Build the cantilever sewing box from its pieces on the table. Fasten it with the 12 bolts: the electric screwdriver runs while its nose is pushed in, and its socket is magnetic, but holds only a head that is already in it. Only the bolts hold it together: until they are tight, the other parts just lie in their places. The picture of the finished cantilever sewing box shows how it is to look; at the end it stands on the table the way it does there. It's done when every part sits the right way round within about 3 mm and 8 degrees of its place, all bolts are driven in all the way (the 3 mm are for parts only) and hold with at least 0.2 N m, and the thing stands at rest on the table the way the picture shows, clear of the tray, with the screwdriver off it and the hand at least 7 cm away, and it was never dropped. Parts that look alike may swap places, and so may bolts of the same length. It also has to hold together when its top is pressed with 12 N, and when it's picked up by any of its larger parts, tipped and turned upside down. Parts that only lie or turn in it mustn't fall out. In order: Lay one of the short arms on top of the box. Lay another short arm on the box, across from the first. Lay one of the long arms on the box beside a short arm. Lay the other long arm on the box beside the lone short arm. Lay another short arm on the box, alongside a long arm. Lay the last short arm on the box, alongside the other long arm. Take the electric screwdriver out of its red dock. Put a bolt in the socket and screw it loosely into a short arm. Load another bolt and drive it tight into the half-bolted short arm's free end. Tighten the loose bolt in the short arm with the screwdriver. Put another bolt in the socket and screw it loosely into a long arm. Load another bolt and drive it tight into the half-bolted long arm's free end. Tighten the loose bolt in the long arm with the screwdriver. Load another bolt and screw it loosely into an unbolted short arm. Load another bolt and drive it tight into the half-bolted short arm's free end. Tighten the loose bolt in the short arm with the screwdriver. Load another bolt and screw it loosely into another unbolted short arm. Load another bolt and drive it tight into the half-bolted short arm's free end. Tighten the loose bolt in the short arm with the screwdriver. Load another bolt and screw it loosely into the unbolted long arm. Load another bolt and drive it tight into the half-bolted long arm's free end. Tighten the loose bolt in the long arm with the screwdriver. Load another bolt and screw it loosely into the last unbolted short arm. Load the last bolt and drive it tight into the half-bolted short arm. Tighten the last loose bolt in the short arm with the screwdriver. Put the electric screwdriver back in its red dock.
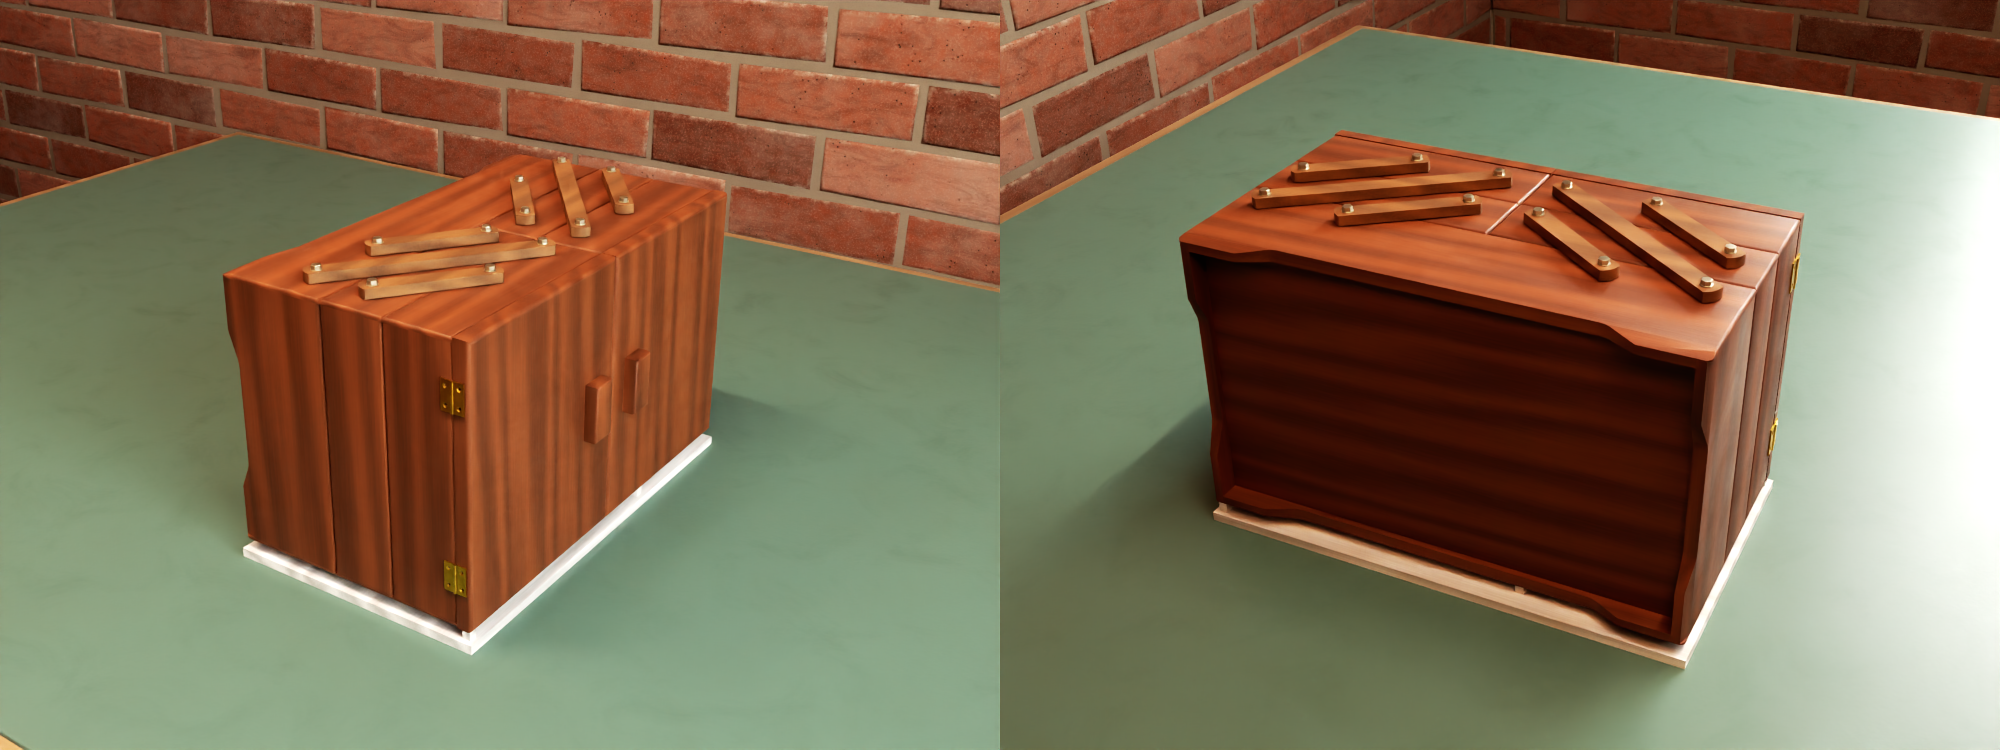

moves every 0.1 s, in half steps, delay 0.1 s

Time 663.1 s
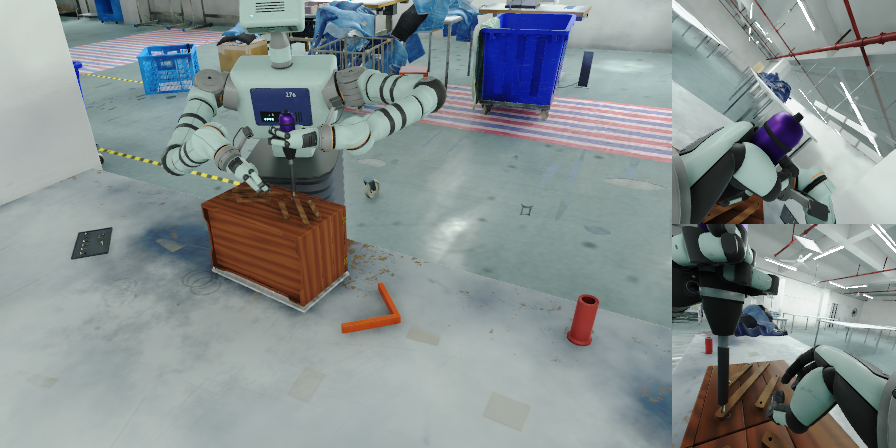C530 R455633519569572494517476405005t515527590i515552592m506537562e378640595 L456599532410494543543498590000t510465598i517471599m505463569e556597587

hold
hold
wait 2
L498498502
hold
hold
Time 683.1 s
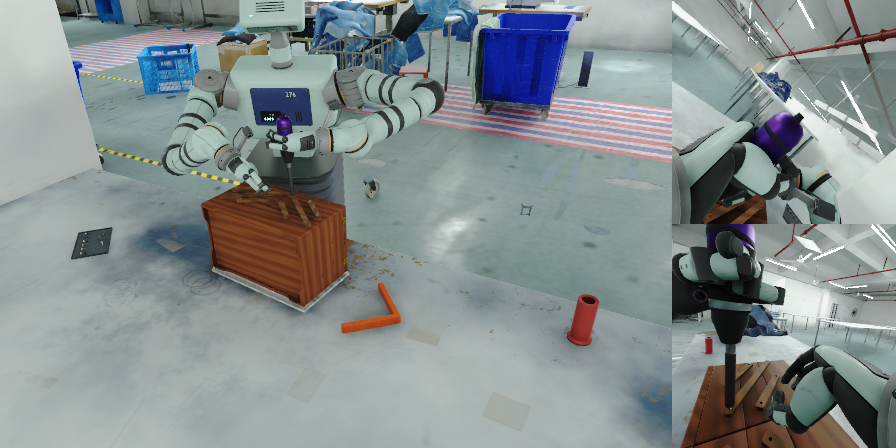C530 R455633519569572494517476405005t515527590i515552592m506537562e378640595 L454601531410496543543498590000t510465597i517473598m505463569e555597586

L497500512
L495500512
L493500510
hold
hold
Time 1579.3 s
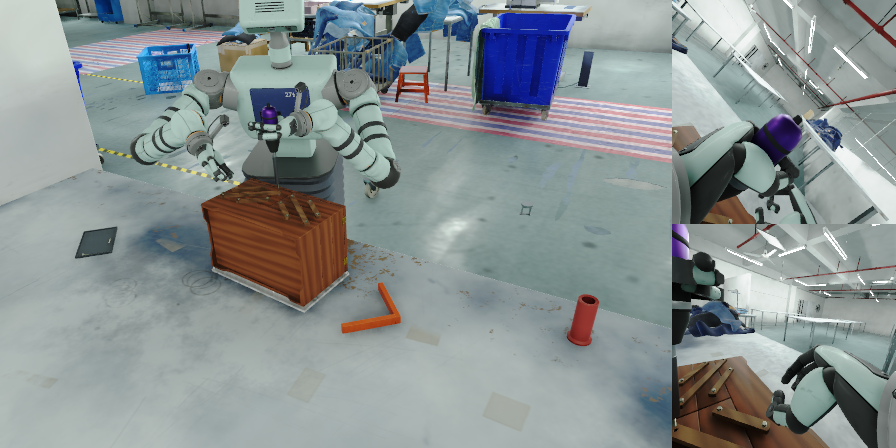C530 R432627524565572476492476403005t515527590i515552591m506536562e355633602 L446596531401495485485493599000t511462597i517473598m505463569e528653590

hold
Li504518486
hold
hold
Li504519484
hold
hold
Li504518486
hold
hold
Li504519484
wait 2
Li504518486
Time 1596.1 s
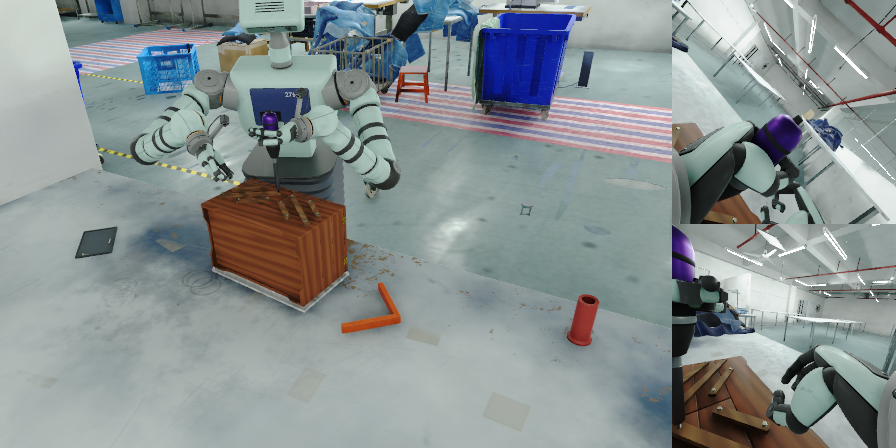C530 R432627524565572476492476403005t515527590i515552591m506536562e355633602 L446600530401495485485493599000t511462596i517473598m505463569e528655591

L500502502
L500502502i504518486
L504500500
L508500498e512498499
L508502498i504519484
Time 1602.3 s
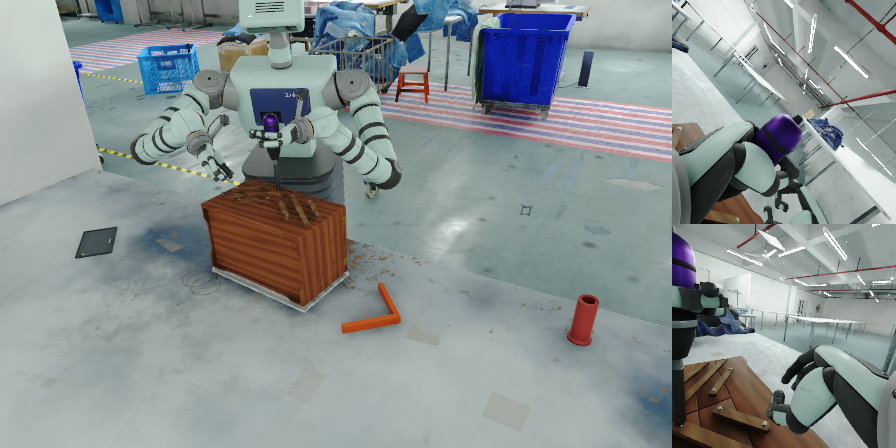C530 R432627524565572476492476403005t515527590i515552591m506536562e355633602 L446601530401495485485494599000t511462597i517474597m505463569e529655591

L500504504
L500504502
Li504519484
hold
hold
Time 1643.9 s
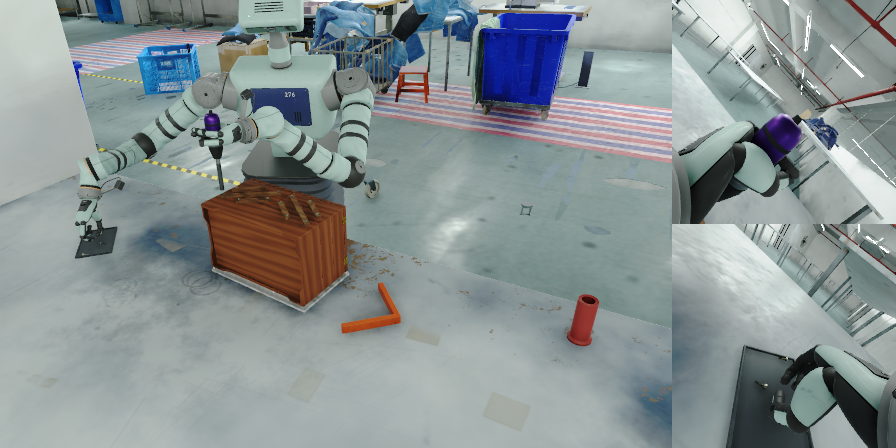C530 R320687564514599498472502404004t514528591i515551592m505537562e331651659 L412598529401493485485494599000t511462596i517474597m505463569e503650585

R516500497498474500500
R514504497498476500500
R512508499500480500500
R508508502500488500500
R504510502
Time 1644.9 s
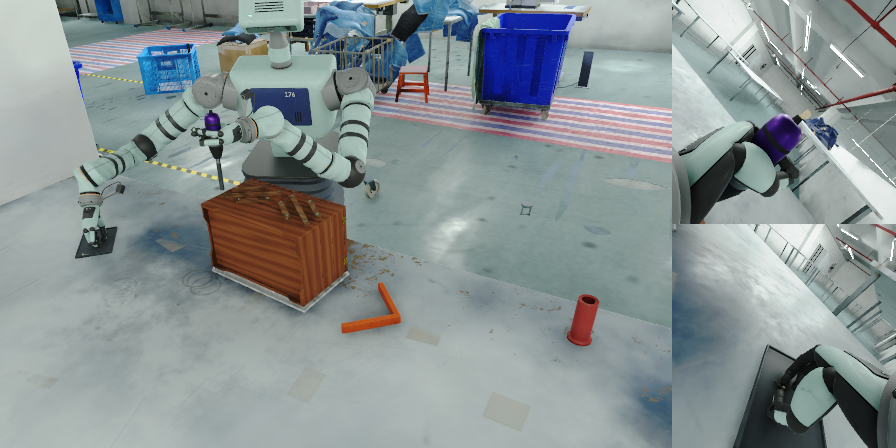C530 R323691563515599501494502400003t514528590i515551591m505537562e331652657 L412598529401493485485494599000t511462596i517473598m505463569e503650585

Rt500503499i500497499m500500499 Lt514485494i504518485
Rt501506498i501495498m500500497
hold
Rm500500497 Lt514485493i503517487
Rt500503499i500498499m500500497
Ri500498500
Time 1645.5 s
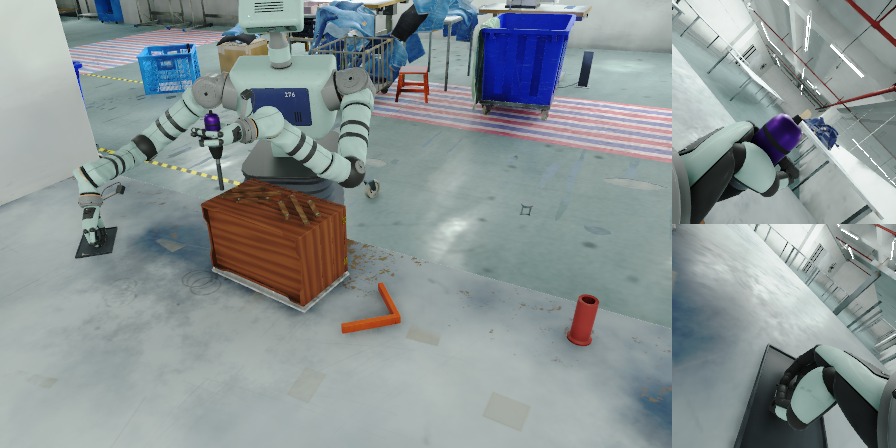C530 R323692563515599501494502400000t515534588i516546590m505537558e332652657 L412598529401493485485494599000t511462596i517473598m505463569e503650585

Rt500501500m500500497 Li504519485
Li504519484
hold
Rt500501500
Li504517486
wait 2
Li503516487
hold
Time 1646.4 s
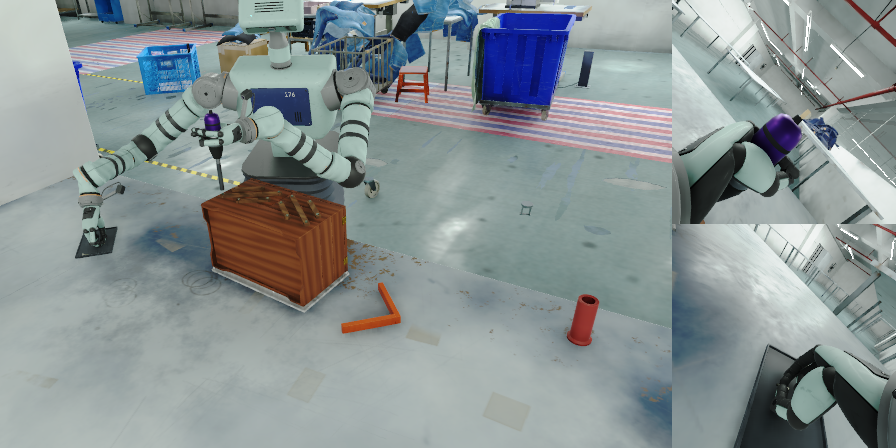C530 R323692563515599501494502400000t515534589i516546590m505537555e331652657 L412598529401493485485494599000t511462596i517474597m505463569e503650585

R500496502500496500500 Lt514485494
R498494502500490500500
R496494500500480502500
R492494500500468502500t500502500
R490494503500464500500i500498499
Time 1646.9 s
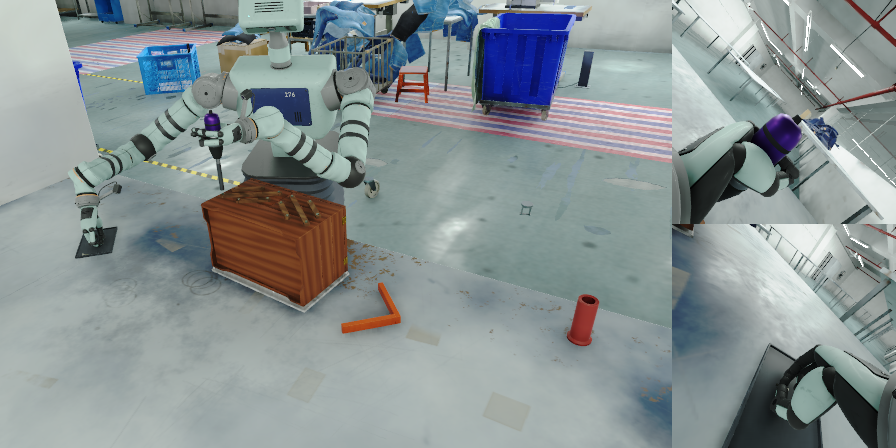C530 R321691563514599503509502400000t515534589i516546590m505537555e331651655 L412598529401493485485494599000t511462596i517474597m505463569e503650585

R488494503500464500500t500503499i500497499m500501499 Lt514485493
R488496503500464500500m500501498
R490496503500462500500i501496499
R492494504500462500500t501504498
R490494505500464500500m500500499
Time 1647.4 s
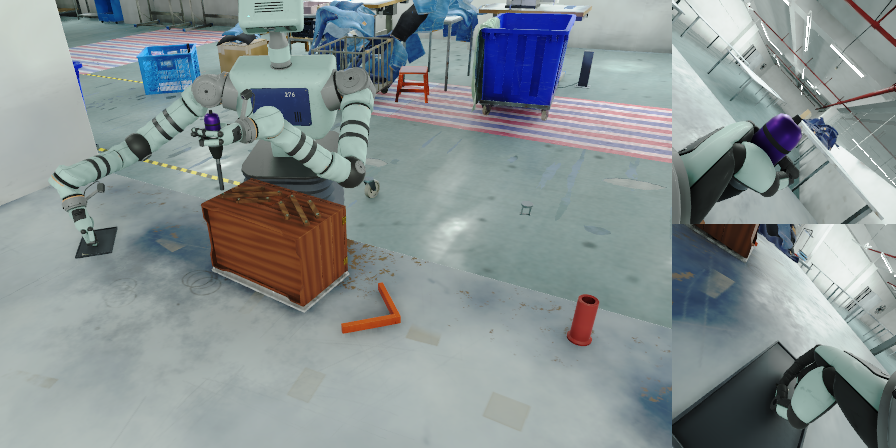C530 R318691563512599508544502410000t515534589i516545591m505538554e331647646 L412598529401493485485494599000t511462596i517474597m505463569e503650585

R490496503500464500500
R492496502500464500500i500496498
R492494502500464502500
R490494503500464502500t500504498i500497498
R494494504500472502500t500502499i500498499
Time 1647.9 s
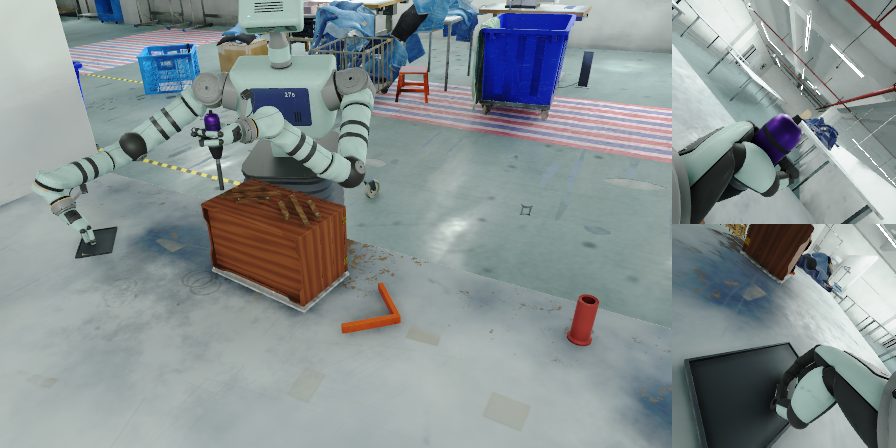C530 R314691563509599511572501431000t515534589i516545591m505538553e332641632 L412598529401493485485494599000t511462596i517474597m505463569e503650585

R500494504500484502500t500499500i501500500
Ri500501500
Rt500498500i500502500
R504496502t500497500i500504500m500500501
R504496498500500500500t500494500i499506500m500499504
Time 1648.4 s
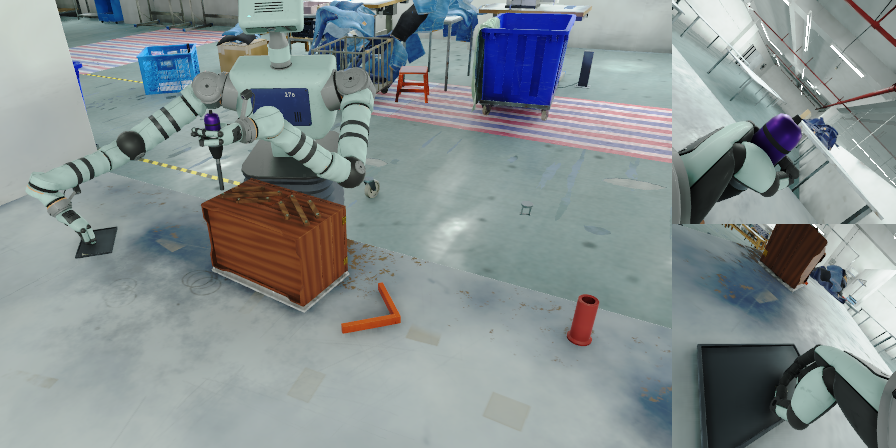C530 R314691563508599512577502436000t515533589i516547591m505538553e333640630 L412598529401493485485494599000t511462596i517474597m505463569e503650585

R506494494t500494501m500500505
R510494491500498500500i499504501m500500505
R514494491t500497501m500500505
R516494491m500500502
R516496493500498500500m500500502 Li503516488
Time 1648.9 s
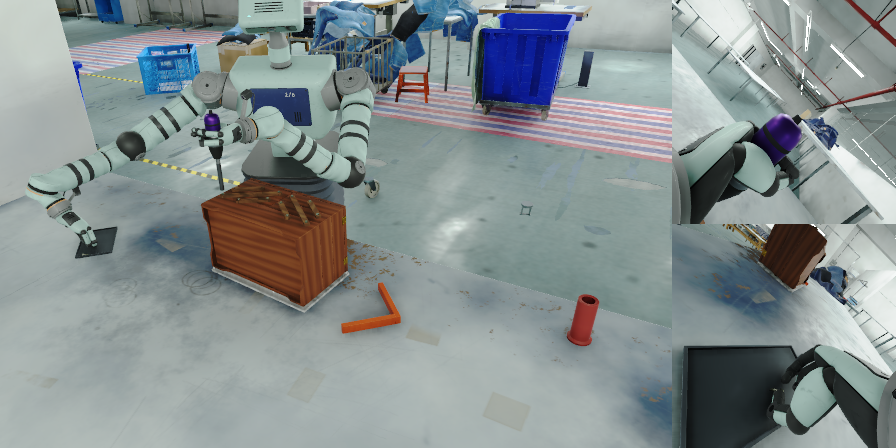C530 R316691560508599512577501437006t515526590i515553592m505537560e334639626 L412598529401493485485494599000t511462596i517474597m505463569e503650585

R518496497m500500502
R520494499500498500500
R520494501 Li504518486
R520494503500498500500m500500501 Lt514485494i504518485
R520496507
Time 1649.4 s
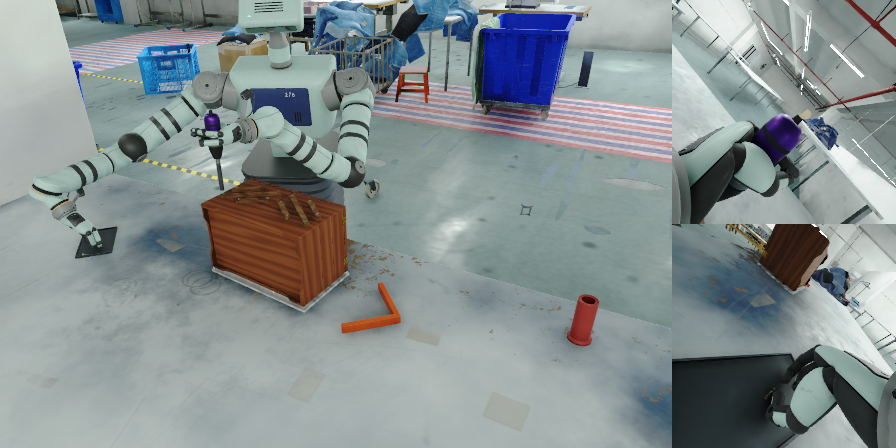C530 R320691559507599512579502439007t515526591i515553592m505537562e335641628 L412598529401493485485494599000t511462596i517473598m505463569e503650585

R519496509500498500500
R517494509 Lt514485493i503517487
R513496509500498500500
R511496509
R508496508 Li504519485
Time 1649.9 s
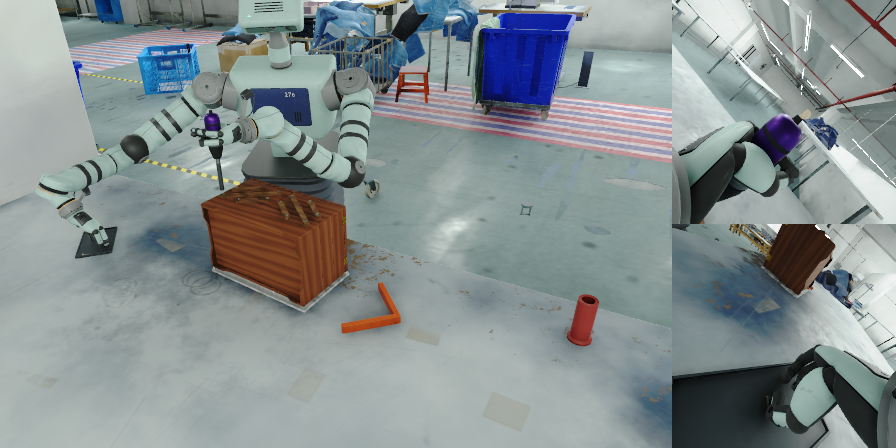C530 R324691561507599513580502440006t515526591i515553592m505537562e334644632 L412598529401493485485494599000t511462596i517473598m505463569e503650585

R506494508t500501500i500499500 Li504519484
R504488506t500501499i500498499
R502480504500502500500t500504498i500496498m500500498
R500480506500512498500t500505498i501494498m500500497 Li504517486
R496486508500526494500
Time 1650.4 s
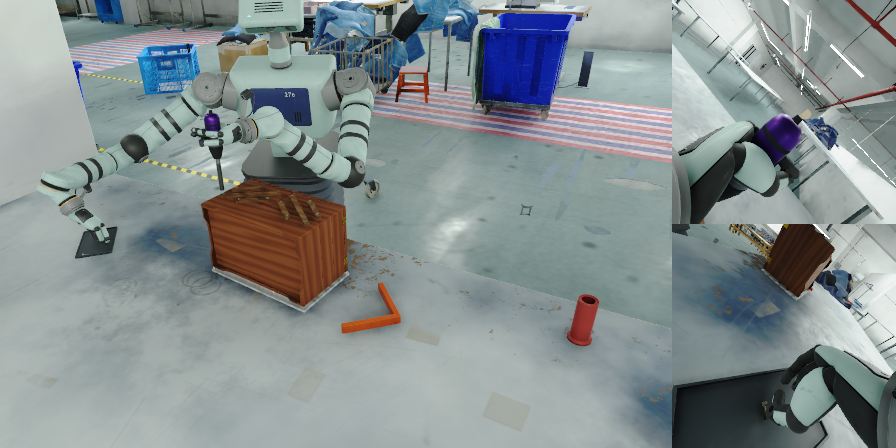C530 R324688562508599512577502437002t515529589i515550591m505537560e333644635 L412598529401493485485494599000t511462596i517474597m505463569e503650585

R494492508502532494500t500498501i500502501m500499500
R494494508502536494500t500497502m500500502 Li503516487
R494494508502536494500
R494494508502536494500m500500502
R494494508502536494500e500516528
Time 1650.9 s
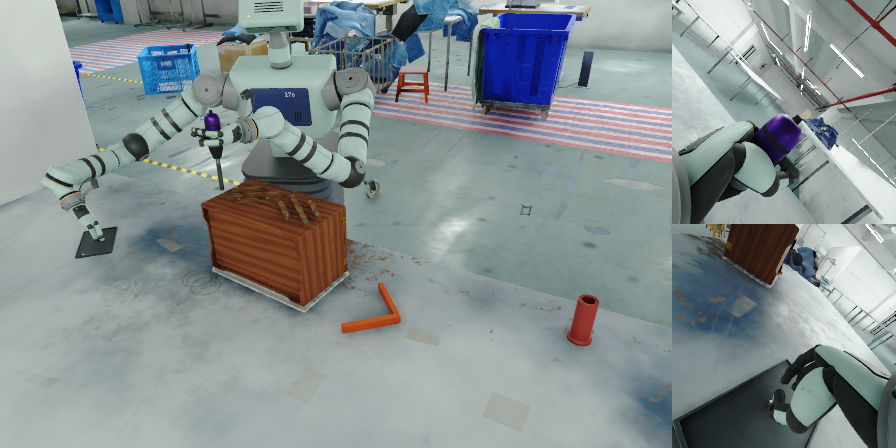C530 R322688563518598510552499415004t515528591i515551591m505536561e330646644 L412598529401493485485494599000t511462596i517474597m505463569e503650585

R494494508502536494500m500500501
R494494508502536494500
R494494508502536494500
R494494508500536494500
R494494508500536494500
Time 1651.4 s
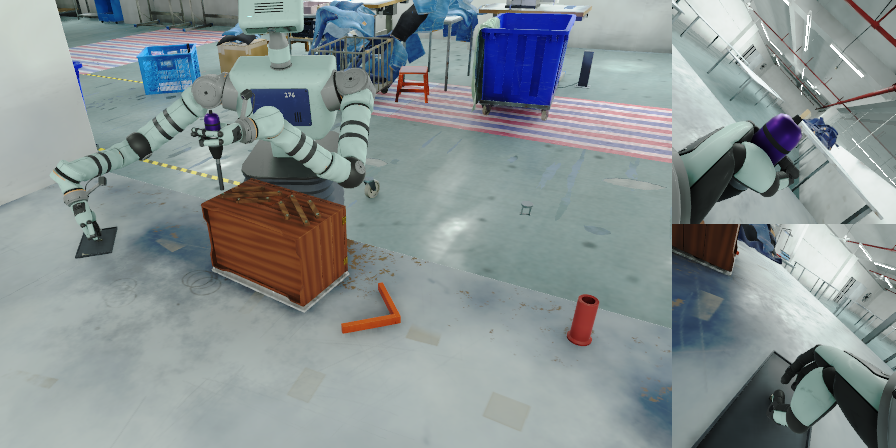C530 R320687565526596504520499402004t515527591i515552591m505536562e330649654 L412598529401493485485494599000t511462596i517474597m505463569e503650585

R494494508502536494500
R497494510502536494500
R497494510502536494500
R496496508502536494500
R496496508502532494500
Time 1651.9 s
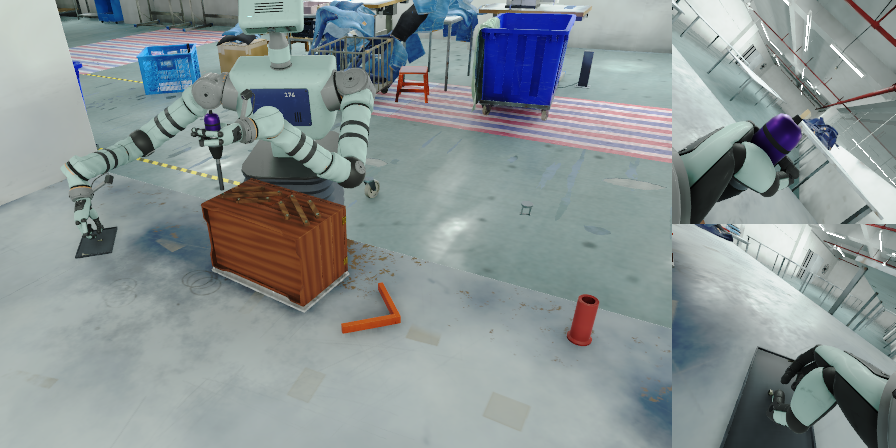C530 R319687567532595496485501401004t515527591i515552591m505536562e329650662 L412598529401493485485494599000t511462596i517474597m505463569e503650585

R496494508502526494500
R498494504500516498500
R500496502500506500500
hold
hold
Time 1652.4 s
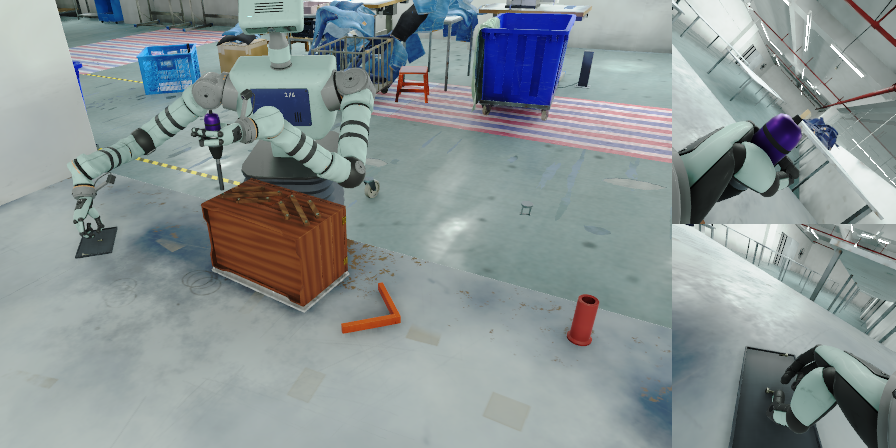C530 R318686567534594492472502404004t515527591i515552591m505536562e329649665 L412598529401493485485494599000t511462596i517474597m505463569e503650585

hold
hold
hold
hold
hold
Li503516488
hold
hold
Li504518486
Lt514485494i504518485
hold
hold
Lt514485493i503517487
hold
hold
Li504519485
Li504519484
hold
hold
Li504517486
hold
hold
Li503516487
hold
Lt514485494
hold
hold
hold
hold
Lt514485493
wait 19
Li503516488
hold
hold
Li504518486
Lt514485494i504518485
hold
hold
Lt514485493i503517487
hold
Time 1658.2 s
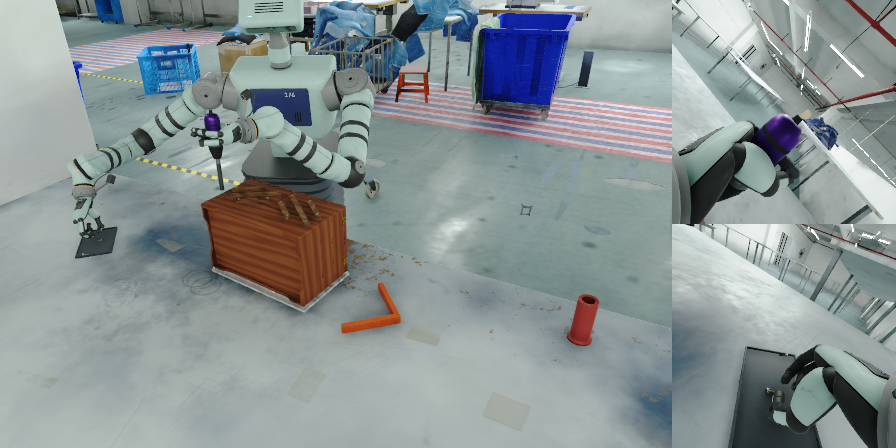C530 R318686567534594492472502404004t515527591i515552591m505536562e329649665 L412598529401493485485494599000t511462596i517474597m505463569e503650585

hold
Li504519485
Li504519484
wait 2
Li504517486
R504498502500492500500
R506502500500484500500
R506504498500478500500 Li503516487
R506504498498474500500
R506506498498478500500
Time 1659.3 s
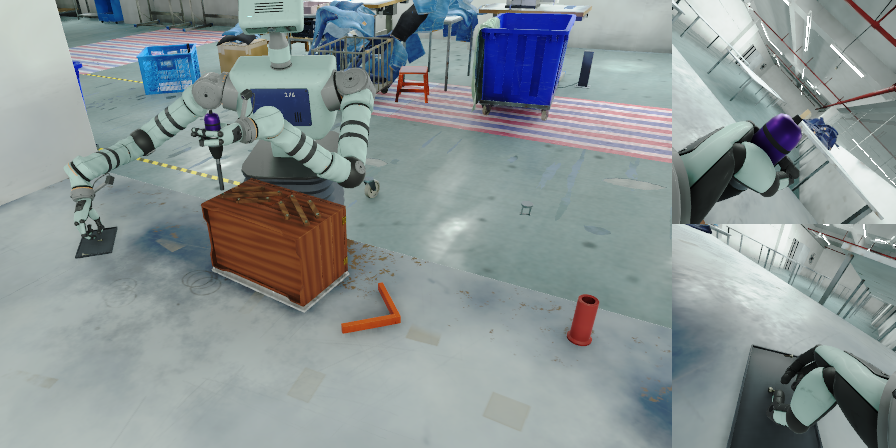C530 R319688567535594497485502401004t515527591i515552591m505536562e329650661 L412598529401493485485494599000t511462596i517474597m505463569e503650585

R506508498500482500500
R504508500
R502508500
R502508502500500502500
R502508504
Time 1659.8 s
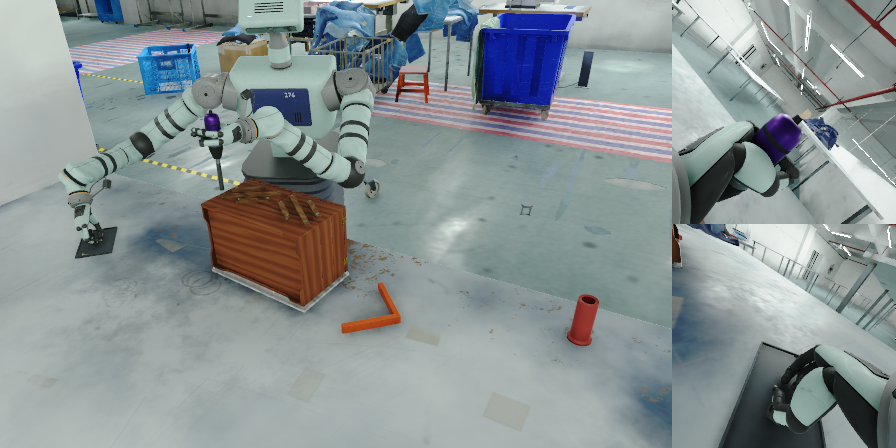C530 R320691566535594500496502400004t515527591i515552591m505536562e330651658 L412598529401493485485494599000t511462596i517474597m505463569e503650585

hold
R502504502
Rt499499501
Rt499501501i499498501
Rt500502500i500498500
Rt500505498i501495498m500500498
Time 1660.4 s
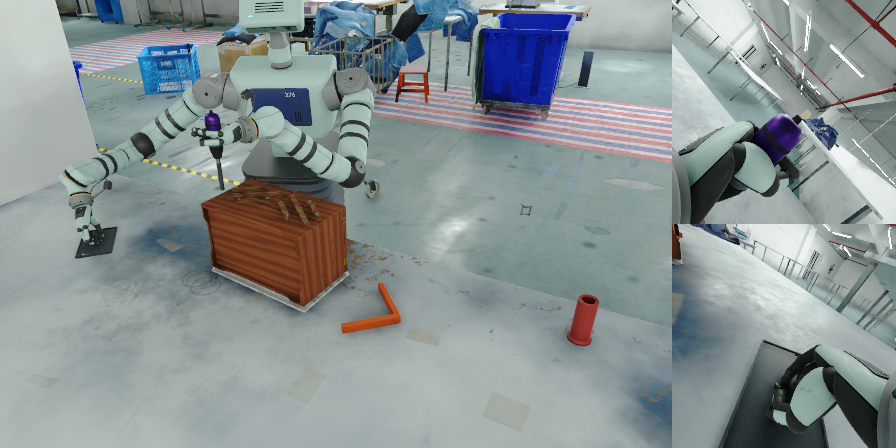C530 R320691566534594500496502400003t515528590i515550591m505536562e330651658 L413598529401493485485494599000t511462596i517474597m505463569e503650585

Rt501509496i502492496m500500497
hold
Rm500500497
Rt500505499i500496499m500500497
hold
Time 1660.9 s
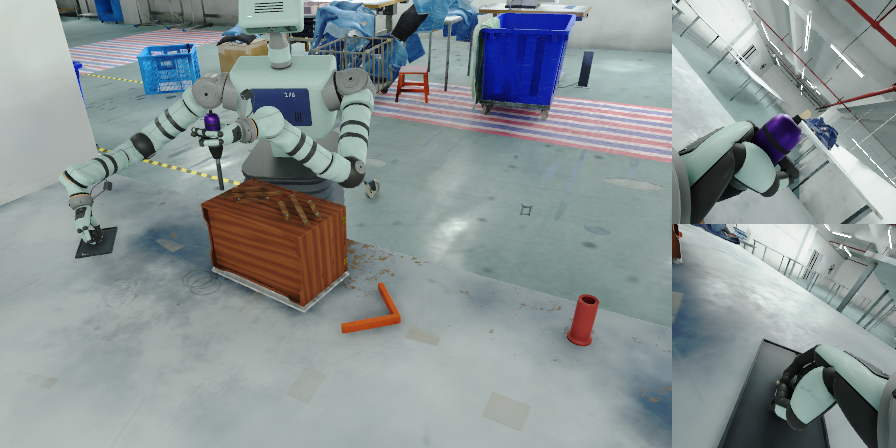C530 R320692566534594500496502400000t516534587i517546589m505536558e330651658 L412598529401493485485494599000t511462596i517474597m505463569e503650585

Ri500495499m500500497
Rt500506498i501494498
Rm500500497
hold
Rm500501498
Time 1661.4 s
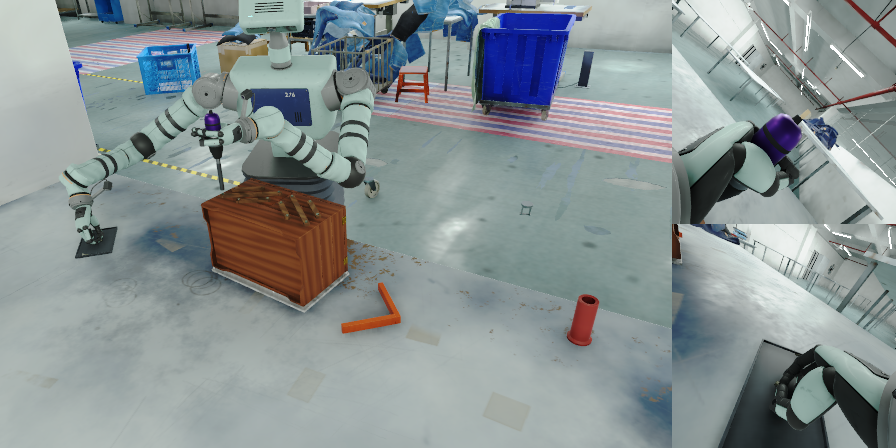C530 R320692566534594500496502400000t516534588i516545590m505537554e330651658 L412598529401493485485494599000t511462596i517474597m505463569e503650585

Li503516488
Rm500501499
hold
R502498504t501509496i501492496 Li504518485
R502494504 Lt514485494
R502490502t501510495i501491495
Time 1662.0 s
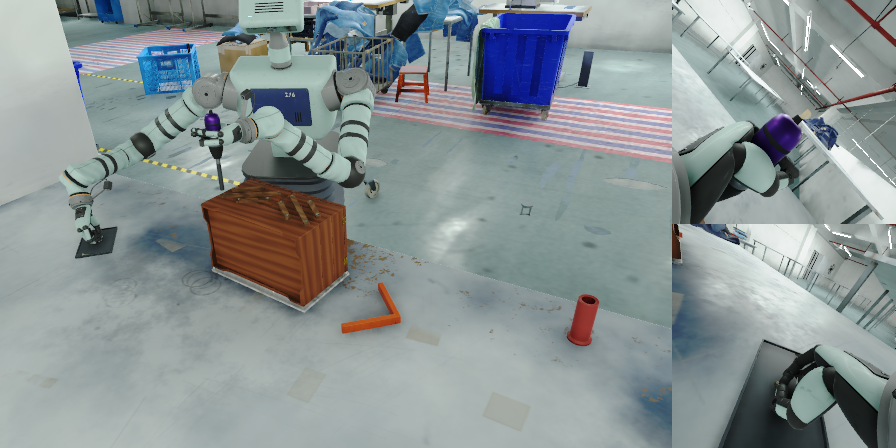C530 R320691566534594500496502400000t516534589i516545590m505538553e330651658 L412598529401493485485494599000t511462596i517474597m505463569e503650585

R502486502 Li503517487
R502482502i501490494 Lt514485493
R502484504
R502488502 Li504518485
hold
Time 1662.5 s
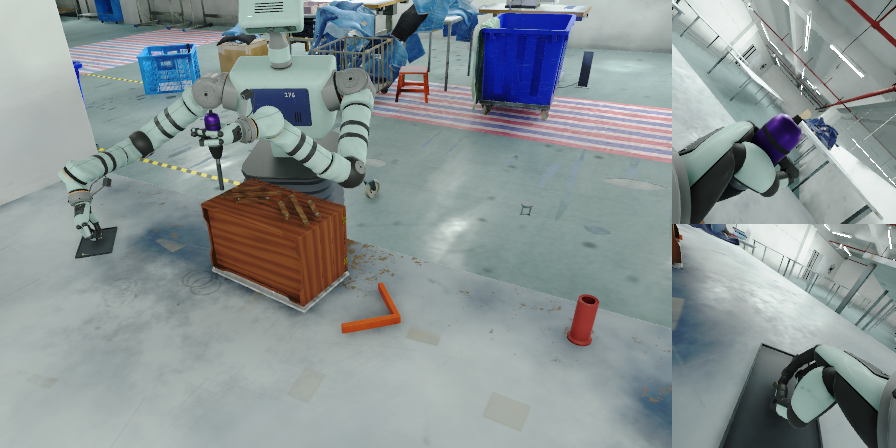C530 R320689566534594500496502400000t515535589i517545591m505538553e329649659 L412598529401493485485494599000t511462596i517473598m505463569e503650585

hold
Li504517487
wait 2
Li504518485
hold
Lt514485494
Ri501490493 Li503517487
hold
Rt502509494
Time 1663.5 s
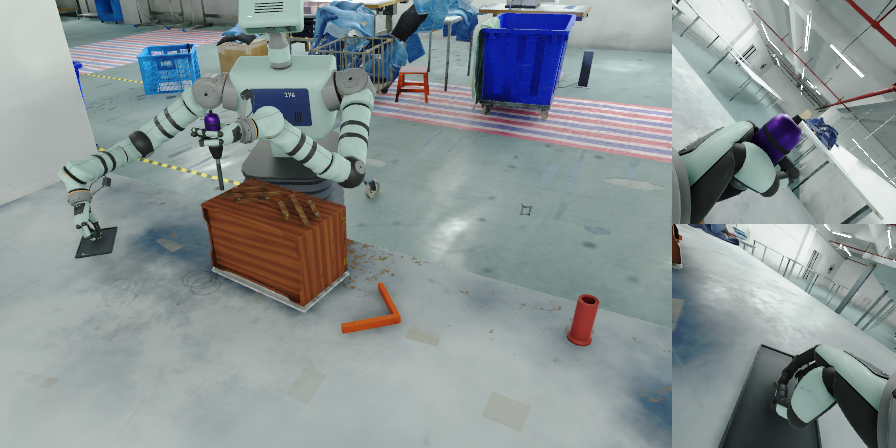C530 R320689566534594500496502400000t515535589i516545591m505538553e329649659 L412598529401493485485494599000t511462596i517473598m505463569e503650585

Li504519485
Li504519484
hold
hold
Li504518486
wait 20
Li503517487
hold
hold
Li504519485
Li504519484
hold
hold
Li504518485
R506494504500500498500 Li504517486
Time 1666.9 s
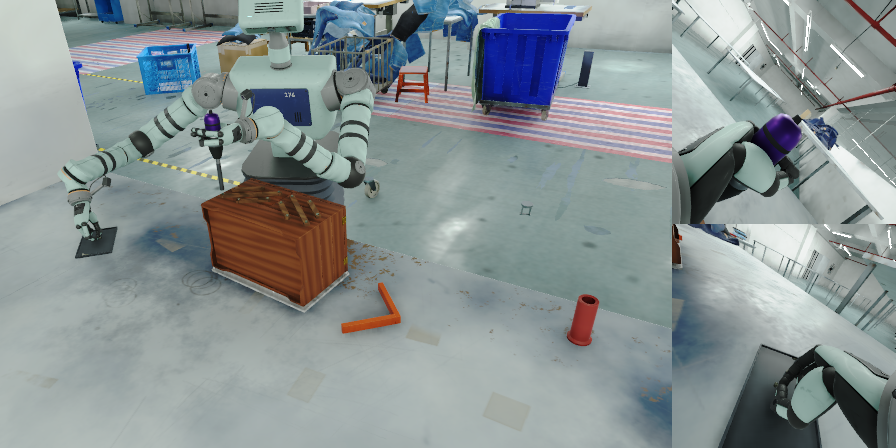C530 R320689566534594500496502400000t515535589i516545591m505538553e329649659 L412598529401493485485494599000t511462597i517474597m505463569e503650585

R512490503500498496500
R520484501502498494500e504504492
R528478498501498490500
R532476498501498488500 Li503517487
R534476498503498488500
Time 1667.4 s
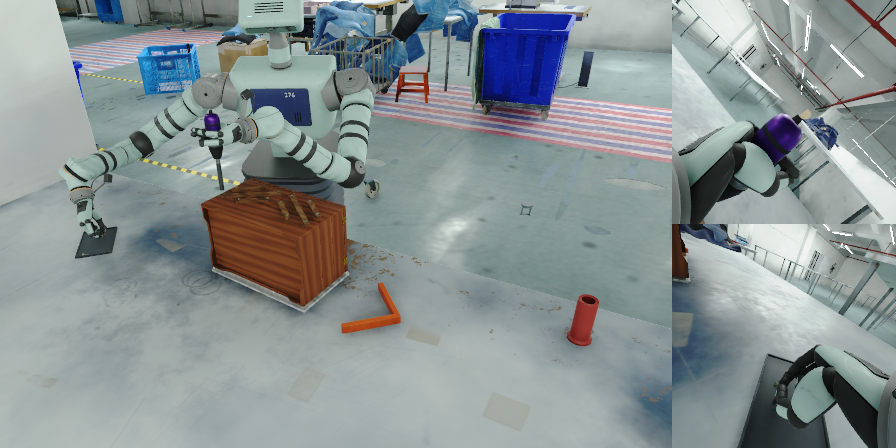C530 R326685566541591502497503400000t515535589i516545591m505538553e329649658 L412598529401493485485494599000t511462596i517474597m505463569e503650585

R536476498503498488500
R536474498501496486500 Li504519485
R534474498501496486500 Li504519484
R536474498501498488500
R536472498503498488500
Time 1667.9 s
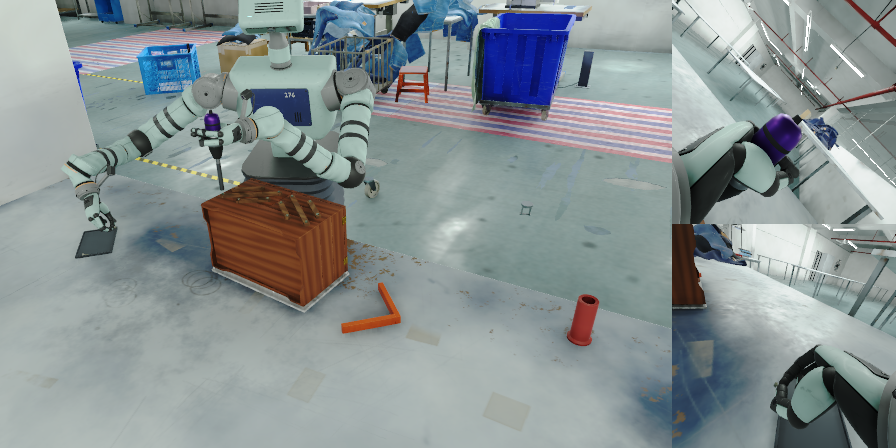C530 R335679565552585505500506400000t515535589i516545591m505538553e328648657 L412598529401493485485494599000t511462597i517473597m505463569e503650585

R534472498503496486500 Li504518485
R534472498501496486500 Li504517486
R534474496501498488500
R534474496501498488500
R534474498501496486500
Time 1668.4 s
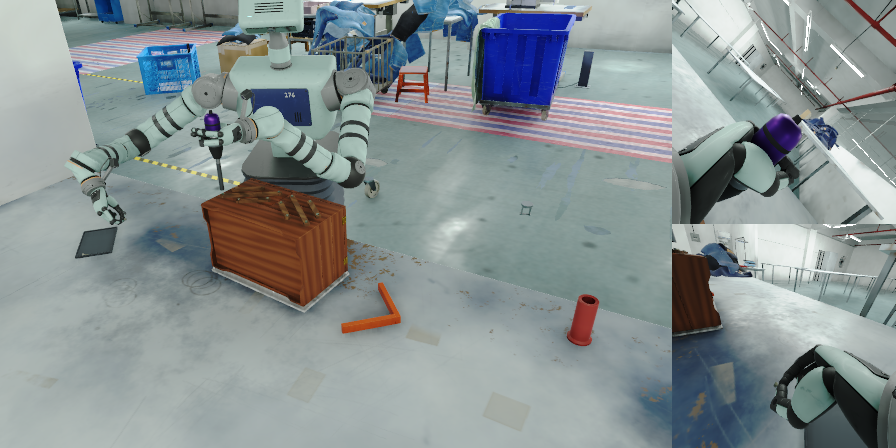C530 R345672564562578509504508400000t515535589i516545591m505538553e328647655 L412598529401493485485494599000t511462597i517474597m505463569e503650585

R536474498503496486500 Li503517487
R536476498503498488500
R536476498501498488500
R536474498501498488500 Li504519485
R534476498501498488500 Li504519484
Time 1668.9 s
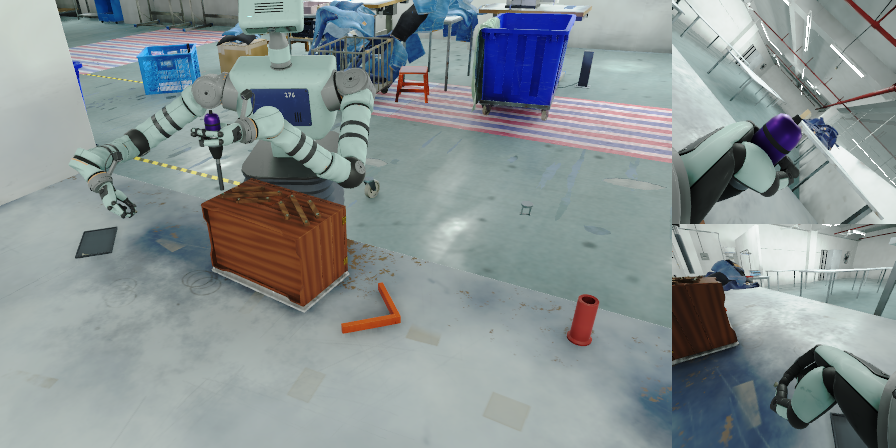C530 R355666563571570512507510401000t515535589i516545591m505538553e328646653 L412598529401493485485494599000t511462596i517473598m505463569e503650585

R532476498501496488500
R534476498503496488500
R534476498503498488500e509508485 Li504518485
R534476498501498488500 Li504517486
R534476498501498486500
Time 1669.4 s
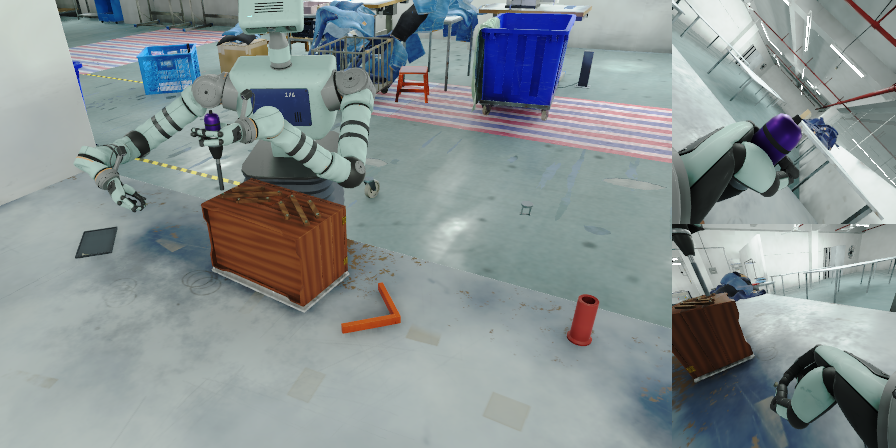C530 R364660562578561516511511401000t515534589i516545591m505538553e329647650 L412598529401493485485494599000t511462597i517474597m505463569e503650585

R534476498501498486500
R532476500501498488500
R532476500501498488500 Li503517487
R534476498501498488500
R534476498501496488500 L504490506500500502500
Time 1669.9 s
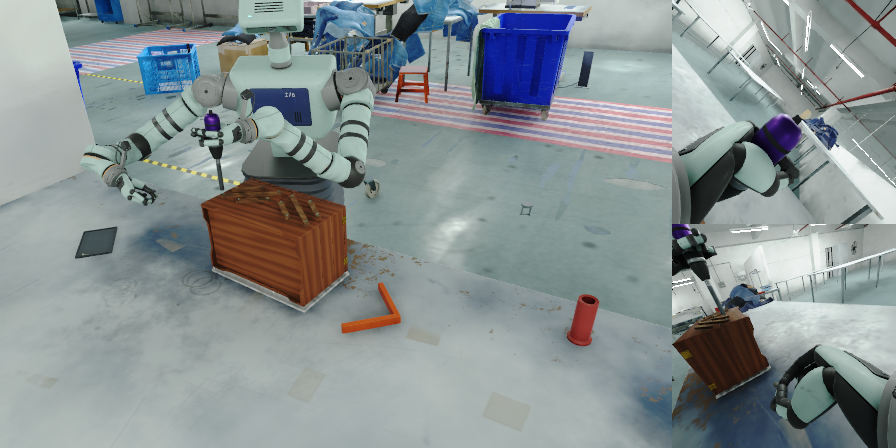C530 R373654561584551518515511402000t515534589i516545591m505538553e330648648 L412598529401493485485494599000t511462596i517473598m505463569e503650585

R532476498503496488500 L507482512502502506500i504519485
R532476498503498488500 L509472520505504514500i504519484
R534476500501498488500 L512462527505504522500e490510509
R534476500501498488500 L512458533507504526500
R536474498501498488500 L512458537508506528500i504518485
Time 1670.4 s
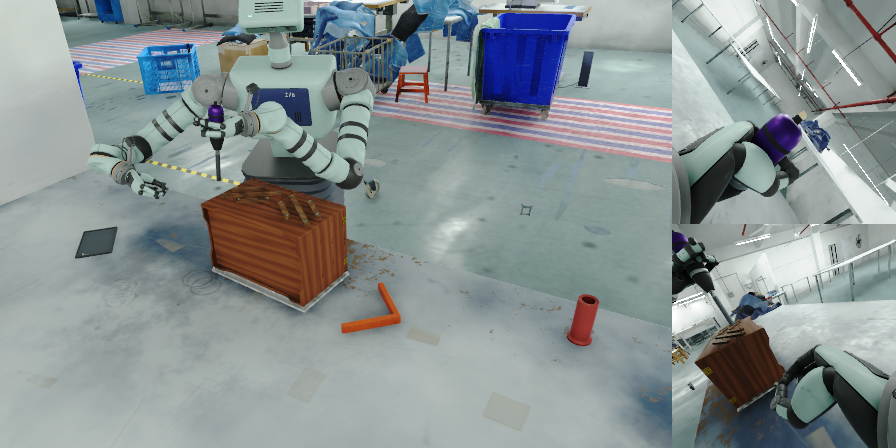C530 R382648560589540522519512402000t515534589i516545591m505538553e332649644 L414591535403478487489488599000t511462597i517474597m505463569e500652587

R536476498501498488500 L510462538508506530500i504517486
R536476498503498488500 L504466538508506530500
R536476498503498488500 L500476536508508530500
R534478500501498488500 L498488534508508530500e472528536
R534478500501498488500 L498506528508506528500i503517487e482530537
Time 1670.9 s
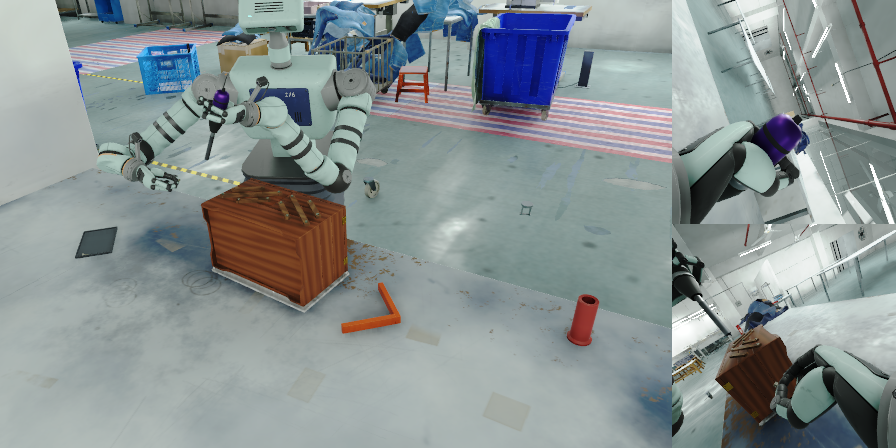C530 R391642559592529525522512403000t515534589i516545591m505538553e335651640 L415584544413453490501478598000t511462597i517474597m505463569e491659596

R534476500501496488500 L495522520507504524500e496530534
R534478498501496486500 L495528510505504518500e507524524
R534478498501498488500 L496528504503502510500i504519485e509516516
R528480498501500490500 L498520502500502504500i504519484
R520486499502500494500 L496510502500502502500
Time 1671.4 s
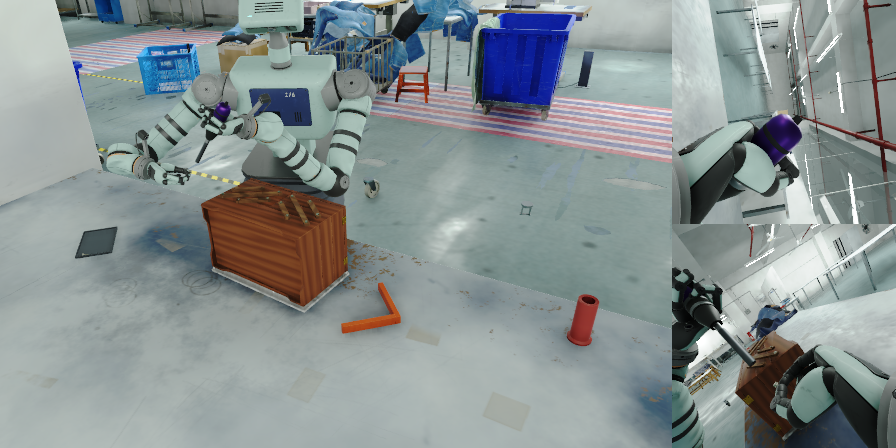C530 R400636558594518528526511404000t515534589i516545591m505538553e338653637 L414591546420441491507475597000t511462596i517473598m505463569e492665603

R510492501 L498504502
R504496504500500498500 Li504518485
Li504517486
R502496502
hold
hold
